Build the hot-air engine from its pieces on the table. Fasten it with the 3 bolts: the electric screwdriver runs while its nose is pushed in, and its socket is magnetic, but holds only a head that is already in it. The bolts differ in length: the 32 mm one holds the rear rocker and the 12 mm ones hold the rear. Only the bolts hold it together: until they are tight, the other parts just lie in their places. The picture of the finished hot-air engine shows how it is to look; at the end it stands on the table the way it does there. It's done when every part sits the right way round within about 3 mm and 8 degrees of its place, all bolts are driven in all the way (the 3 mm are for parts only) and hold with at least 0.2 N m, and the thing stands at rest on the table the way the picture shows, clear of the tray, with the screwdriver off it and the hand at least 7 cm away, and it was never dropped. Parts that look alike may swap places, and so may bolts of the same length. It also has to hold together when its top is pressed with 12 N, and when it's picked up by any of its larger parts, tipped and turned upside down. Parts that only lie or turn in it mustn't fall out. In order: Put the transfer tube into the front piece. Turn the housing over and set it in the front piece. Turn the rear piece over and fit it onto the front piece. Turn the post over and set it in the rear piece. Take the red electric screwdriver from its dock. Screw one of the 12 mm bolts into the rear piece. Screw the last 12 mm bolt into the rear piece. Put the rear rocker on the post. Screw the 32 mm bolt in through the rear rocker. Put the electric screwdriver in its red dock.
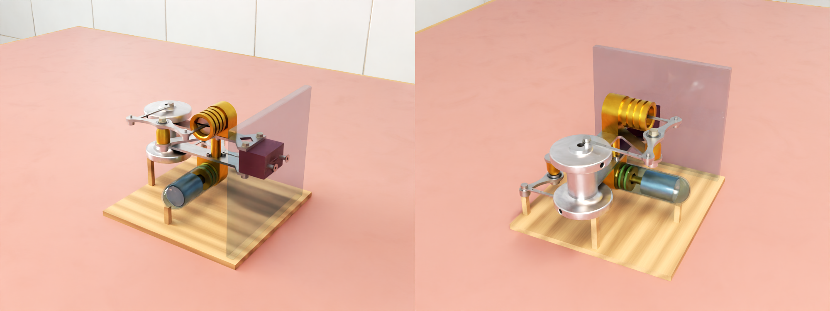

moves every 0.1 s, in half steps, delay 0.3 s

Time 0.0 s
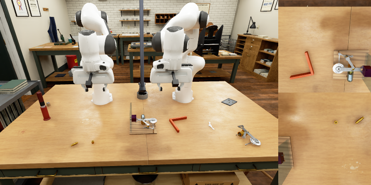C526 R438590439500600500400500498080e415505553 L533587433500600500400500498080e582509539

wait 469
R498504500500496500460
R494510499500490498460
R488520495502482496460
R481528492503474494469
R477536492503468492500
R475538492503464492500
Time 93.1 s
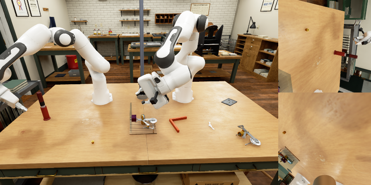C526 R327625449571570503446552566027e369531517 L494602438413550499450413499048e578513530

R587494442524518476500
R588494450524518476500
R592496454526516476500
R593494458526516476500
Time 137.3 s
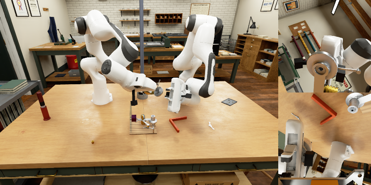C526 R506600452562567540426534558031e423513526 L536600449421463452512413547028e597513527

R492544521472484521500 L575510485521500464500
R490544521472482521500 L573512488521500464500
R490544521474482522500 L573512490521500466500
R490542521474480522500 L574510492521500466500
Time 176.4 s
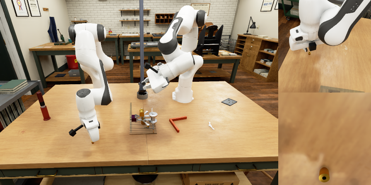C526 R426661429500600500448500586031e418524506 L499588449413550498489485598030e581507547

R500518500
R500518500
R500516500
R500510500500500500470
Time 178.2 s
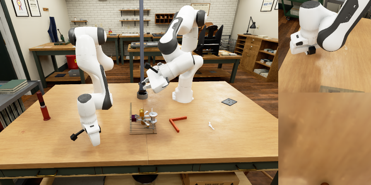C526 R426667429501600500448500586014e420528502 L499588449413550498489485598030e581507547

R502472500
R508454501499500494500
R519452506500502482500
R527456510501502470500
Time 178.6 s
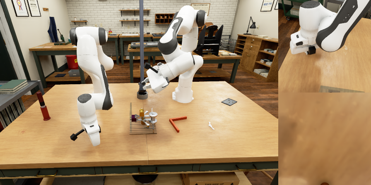C526 R426666429500600500448500586014e420527503 L499588449413550498489485598030e581507547

R535460513503504462500
R537462513502504458500
R537462513504504457500
R537460513504502457500
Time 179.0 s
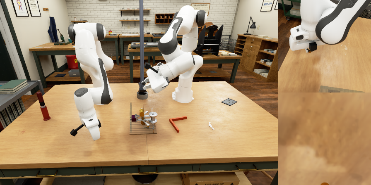C526 R431656431518598500450509586014e414522509 L499588449413550498489485598030e581507547

R541458512504502457500
R539460513504502457500
R539458511504504457500
R537458511504504457500
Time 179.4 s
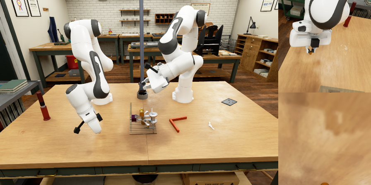C526 R439648434545589501456521588014e408519513 L499588449413550498489485598030e581507547

R537460511502502458500
R535460511502502458500
R535458513504502457500
R533456513506502457500
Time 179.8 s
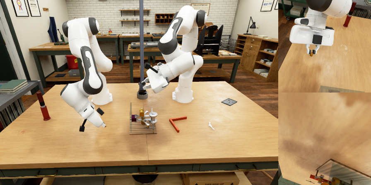C526 R447639436569573501466531589014e405517516 L499588449413550498489485598030e581507547

R535456511504500457500
R535456511504500457500
R533458513504502457500
R533458513506502457500
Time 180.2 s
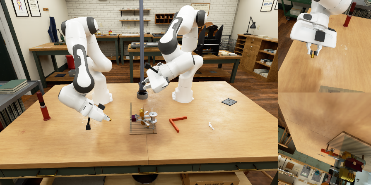C526 R454631439587550502477537590014e402517517 L499588449413550498489485598030e581507547

R535456511504500457500
R535456511504500457500
R533458511504500457500
R533460513506500457500
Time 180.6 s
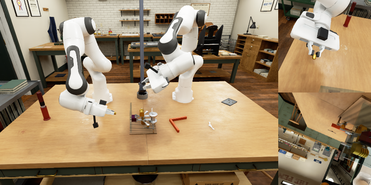C526 R460623441596527502487539591014e399518516 L499588449413550498489485598030e581507547

R531460511506500457500
R531458511504500457500e470526475
R531458513504498457500
R531458513504498457500
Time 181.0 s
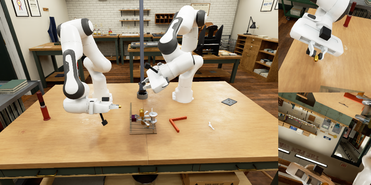C526 R467614443600498502499538592014e396521513 L499588449413550498489485598030e581507547

R531460513504498459500
R531462509505500463500
R531464507505500467500
R535466507502500476500
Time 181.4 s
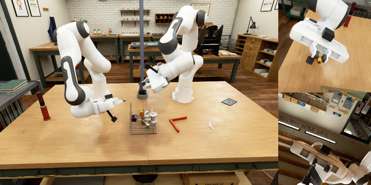C526 R475605446594466503509534594014e391526508 L499588449413550498489485598030e581507547

R541466506501500486500
R541470504
R534480503
R524490502
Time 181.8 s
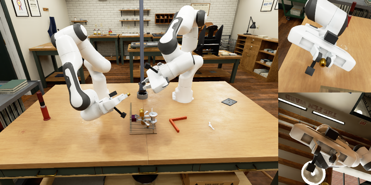C526 R482597448587451502515530594014e390529504 L499588449413550498489485598030e581507547

hold
hold
hold
hold
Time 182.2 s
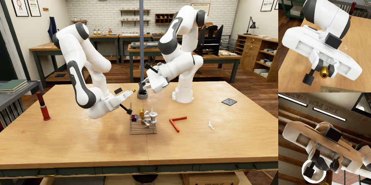C526 R488595448587450502515530594014e393528505 L499588449413550498489485598030e581507547

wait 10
L496502500
L486508499
L474514498500498502500
L468520499
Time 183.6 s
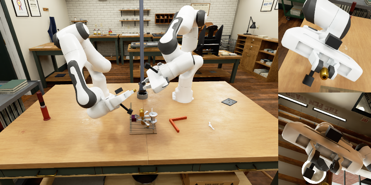C526 R487595448587450502515530594014e393528505 L499588449413550498489485598030e581507547

L466522499498498502500
L472518498498498502500
L476512500
L482510500
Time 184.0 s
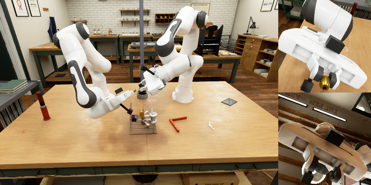C526 R487595448587450502515530594014e393528505 L492592448413549497488486598030e582508542

L484510499
L488506499
L492502499500500500470
hold
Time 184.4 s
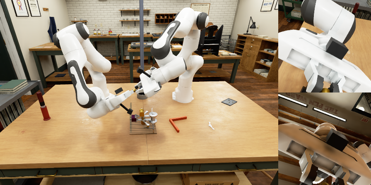C526 R487595448587450502515530594014e393528505 L489594448412548496488486598030e582509538

hold
hold
hold
hold
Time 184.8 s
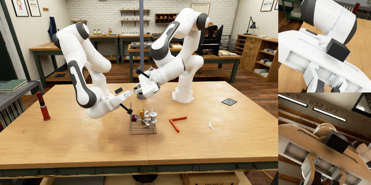C526 R487595448587450502515530594014e393528505 L488594448412548496488486598013e582510537

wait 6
R500500500500500500517
hold
hold
hold
hold
hold
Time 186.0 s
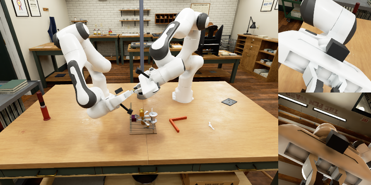C526 R488595448587450502515530594031e393528505 L488594448412548496488486598013e582510537

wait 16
R498502500 L502500500
R484510499 L514494501
R468518497 L526488504500500498500
R453524496 L527502510501498490500
R449526496500500504500 L522524520506496479500
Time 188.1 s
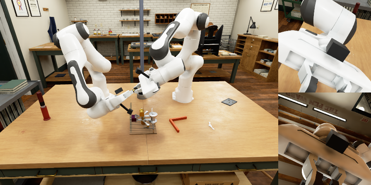C526 R487595448587450502515530594031e392528505 L488594448412548497488486598013e582510538

R449522494499500514500 L517542531510494471500
R451514492498500526500 L517550537509492465500
R455510492499500534500 L516556541509492463500
R457512490499500538500 L516556541509492461500
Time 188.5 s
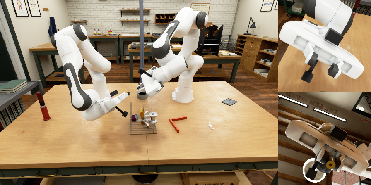C526 R478600448588452501515530594031e389529506 L493596451417556496485484598013e581508543

R459512490500500540500 L516556541509492461500
R457512490498500540500 L515556539507492461500
R457512488498500540500 L517558537507492461500
R459512488500500540500 L517556539507492463500
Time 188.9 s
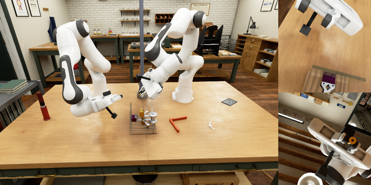C526 R467603445598478502506533594031e394520515 L497609460438578497473483595013e579508546

R459510486500500540500 L517554539507492463500
R459510488498500540500 L517554539507492463500
R457512488498500542500 L517556539505490461500
R457512490500500542500 L517554539505490463500
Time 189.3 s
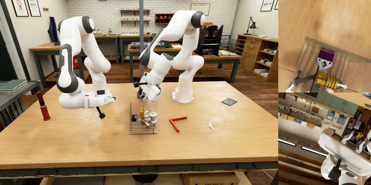C526 R458605443600507502496534594031e400514524 L501620468461592498463487592013e578508544

R457512488500500540500 L515552537505492465500
R457512488498500540500 L515546533505492469500
R455510488498500540500 L512544525504494476500
R455510488500500540500 L508544517503496484500
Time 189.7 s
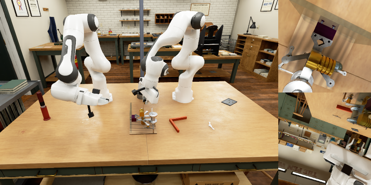C526 R450607441595532502487532594031e405511530 L505630475484599499455494589013e578510539

R455512488500500540500 L505540508501498492500
R457514490500498540500 L502530502
R455512490498500540500 L500516500500500500500
R455512490498500540500
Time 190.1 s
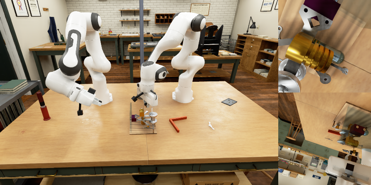C526 R440610438582557502479528594031e408509534 L507640479500600501451499587013e576512532

R455508490498500542500
R455508488500500542500
R455508488500500540500
R455510490500500540500
